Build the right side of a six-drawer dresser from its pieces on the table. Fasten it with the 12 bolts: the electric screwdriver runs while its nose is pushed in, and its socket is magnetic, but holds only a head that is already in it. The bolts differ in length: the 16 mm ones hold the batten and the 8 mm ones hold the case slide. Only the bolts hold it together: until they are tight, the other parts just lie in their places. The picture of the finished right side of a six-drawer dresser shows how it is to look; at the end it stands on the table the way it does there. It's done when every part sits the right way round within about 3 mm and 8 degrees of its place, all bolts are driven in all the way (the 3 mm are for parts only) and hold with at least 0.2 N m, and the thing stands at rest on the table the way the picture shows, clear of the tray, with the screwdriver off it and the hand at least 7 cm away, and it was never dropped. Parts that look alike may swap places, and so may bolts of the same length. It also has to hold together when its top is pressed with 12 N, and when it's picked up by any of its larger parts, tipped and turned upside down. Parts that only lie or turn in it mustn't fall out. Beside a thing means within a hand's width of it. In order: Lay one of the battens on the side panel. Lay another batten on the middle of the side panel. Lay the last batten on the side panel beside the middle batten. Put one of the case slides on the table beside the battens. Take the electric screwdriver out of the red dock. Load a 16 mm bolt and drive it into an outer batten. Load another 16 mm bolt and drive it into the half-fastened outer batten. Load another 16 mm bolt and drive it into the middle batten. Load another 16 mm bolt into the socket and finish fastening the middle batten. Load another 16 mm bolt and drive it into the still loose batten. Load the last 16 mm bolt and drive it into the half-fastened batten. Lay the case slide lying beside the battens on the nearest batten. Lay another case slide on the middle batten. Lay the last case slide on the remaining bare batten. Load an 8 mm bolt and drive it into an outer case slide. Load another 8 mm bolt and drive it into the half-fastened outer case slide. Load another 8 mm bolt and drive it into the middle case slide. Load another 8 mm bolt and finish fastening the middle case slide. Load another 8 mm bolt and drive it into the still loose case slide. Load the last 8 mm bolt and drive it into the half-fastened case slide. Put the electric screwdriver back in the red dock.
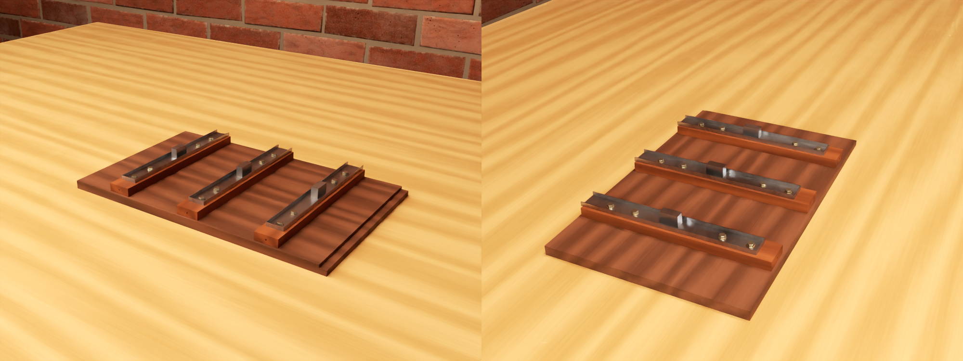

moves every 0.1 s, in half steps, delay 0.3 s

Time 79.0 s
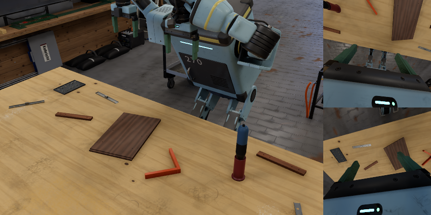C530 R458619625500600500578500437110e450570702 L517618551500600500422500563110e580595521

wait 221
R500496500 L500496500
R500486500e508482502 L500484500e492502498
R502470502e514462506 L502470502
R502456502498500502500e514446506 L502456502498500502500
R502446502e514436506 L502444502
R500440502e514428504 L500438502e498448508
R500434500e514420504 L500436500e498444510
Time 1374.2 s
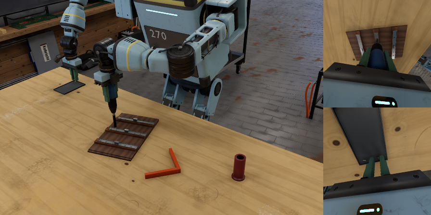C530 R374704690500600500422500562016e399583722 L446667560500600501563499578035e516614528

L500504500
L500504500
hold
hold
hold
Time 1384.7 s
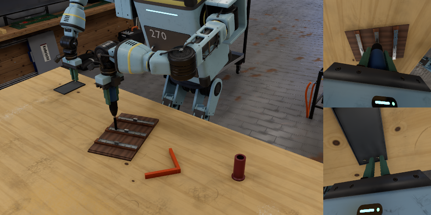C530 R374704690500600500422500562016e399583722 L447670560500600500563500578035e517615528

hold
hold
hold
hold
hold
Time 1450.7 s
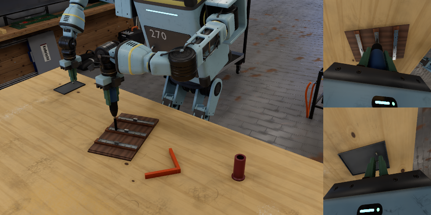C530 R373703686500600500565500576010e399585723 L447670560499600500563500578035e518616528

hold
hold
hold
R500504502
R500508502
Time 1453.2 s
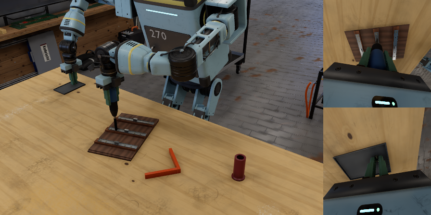C530 R373708686500600500565500576010e399590723 L447670560499600500563500578035e518616528

hold
hold
hold
hold
R500496500
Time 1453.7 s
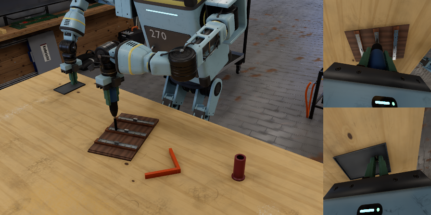C530 R373708686500600500565500576011e399590723 L447670560499600501563500578035e518616528

R500492500
R500484502
R502476502
R502480502
hold
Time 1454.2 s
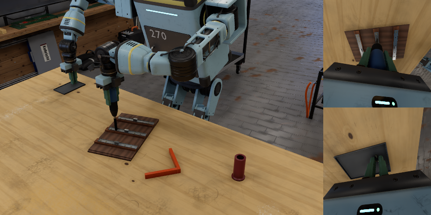C530 R373706686500600500565500576011e399588723 L447670560500600500563500578035e518616528

R500498500
hold
hold
hold
hold
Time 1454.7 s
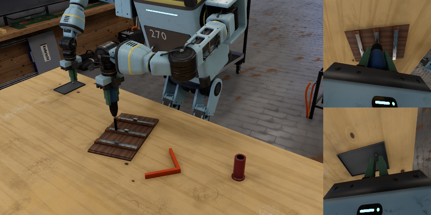C530 R374703686500600500565500576011e399586723 L447670560500600500563500578035e518616528

hold
hold
hold
hold
hold
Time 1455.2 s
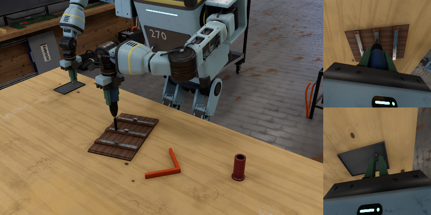C530 R374703686500600500565500576011e399586723 L447670560499600500563500578035e518616528

hold
hold
hold
hold
hold
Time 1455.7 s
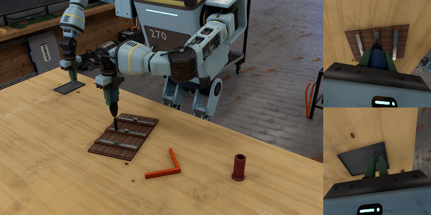C530 R374703686500600500565500576011e399586723 L447670560499600500563500578035e518616528

hold
hold
hold
hold
hold
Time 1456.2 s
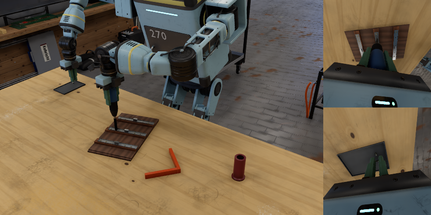C530 R374703686500600500565500576011e399586723 L447670560499600500563500578035e518616528

hold
hold
hold
hold
hold
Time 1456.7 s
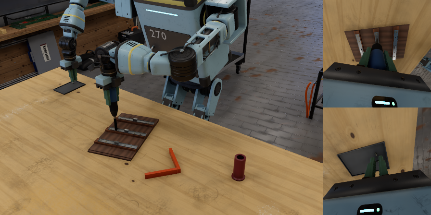C530 R374703686500600500565500576011e399586723 L447670560499600500563500578035e518616528

hold
hold
hold
hold
hold
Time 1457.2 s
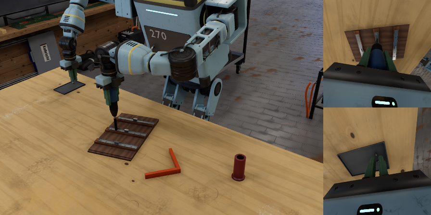C530 R374703686500600500565500576011e399586723 L447670560499600500563500578035e518616528

hold
hold
hold
hold
hold
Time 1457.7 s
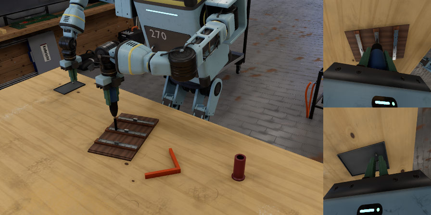C530 R374703686500600500565500576011e399586723 L447670560499600500563500578035e518616528

hold
hold
hold
hold
hold
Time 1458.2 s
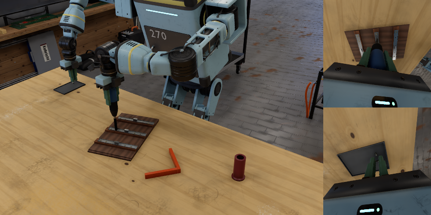C530 R374703686500600500565500576011e399586723 L447670560499600500563500578035e518616528

hold
hold
hold
hold
hold
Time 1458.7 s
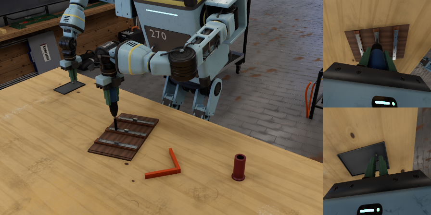C530 R374703686500600500565500576011e399586723 L447670560499600500563500578035e518616528

R500500500500498500504
R500502500
R500506500
R500510500
R498510498
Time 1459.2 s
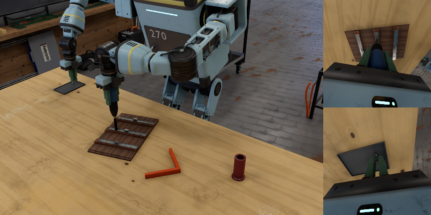C530 R373703686500600500564500576010e399586723 L447670560499600501563500578035e518616528

R500508498
R500508500
R500508500
R500508500498498500500
R500506500
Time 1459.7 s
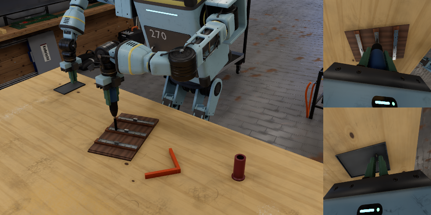C530 R373706686500600500564500577010e399588723 L447670560500600500563500578035e518616528

R500506500500500500500
hold
R500504500
R500504500
R500504500
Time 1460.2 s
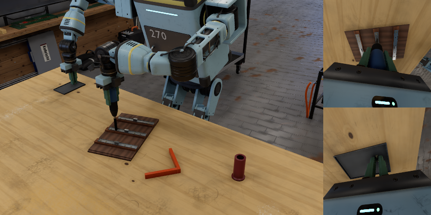C530 R373707686500600500564500577010e399590723 L447670560499600500563500578035e518616528

R500500500
hold
hold
hold
hold
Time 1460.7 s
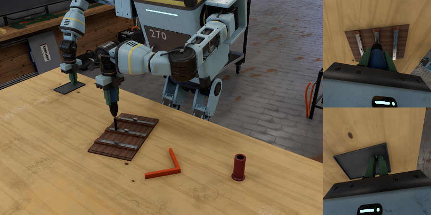C530 R373708686500600500564500577010e399590723 L447670560499600500563500578035e518616528

hold
R500500500500500500490
hold
hold
hold
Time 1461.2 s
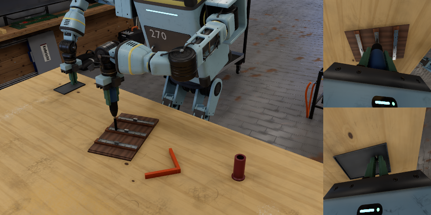C530 R373708686500600500564500577010e399590723 L447670560499600500563500578035e518616528

R500498502
R502494502
R502486502
R500478500
R500476500
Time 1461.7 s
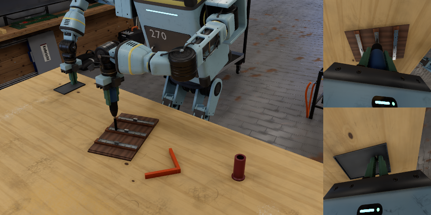C530 R373707686500600500564500577010e399590723 L447670560500600500563500578035e518616528

R500484500
hold
hold
hold
hold
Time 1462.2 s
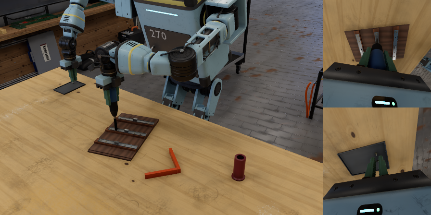C530 R373703686500600500564500577010e399585723 L447670560499600501563500578035e518616528

hold
hold
hold
hold
hold
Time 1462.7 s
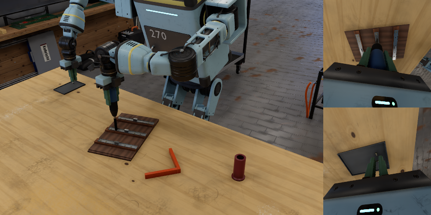C530 R373703686500600500564500577010e399585723 L447670560499600500563500578035e518616528

hold
hold
hold
hold
hold
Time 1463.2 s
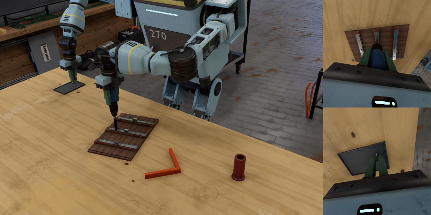C530 R373703686500600500564500577010e399585723 L447670560499600500563500578035e518616528

hold
hold
hold
hold
hold
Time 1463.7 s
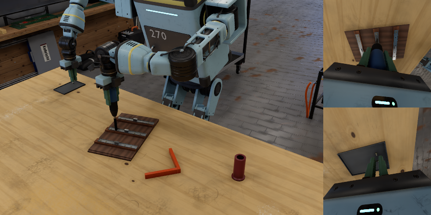C530 R373703686500600500564500577010e399585723 L447670560499600500563500578035e518616528

hold
hold
hold
hold
R500504500
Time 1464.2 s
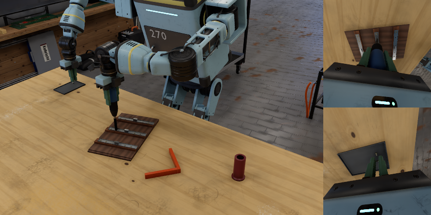C530 R373703686500600500564500577010e399585723 L447670560499600500563500578035e518616528

R500508500
R500510500
R500508500
R500508500502502502500
R500510500
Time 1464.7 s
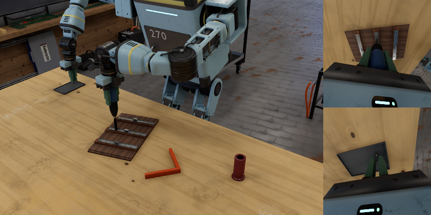C530 R373704686500600500564500577010e399587723 L447670560499600500563500578035e518616528

R500510498500500500500
R500506500
R500504500
R500504500
R500504500
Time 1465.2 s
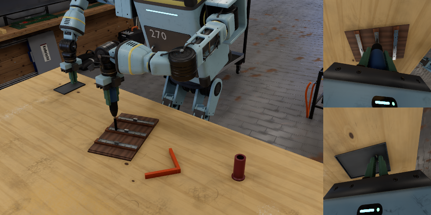C530 R373707686499600500564500577010e399589723 L447670560500600500563500578035e518616528

R500504500
R500504500
R500504500
R500504500
R500500500
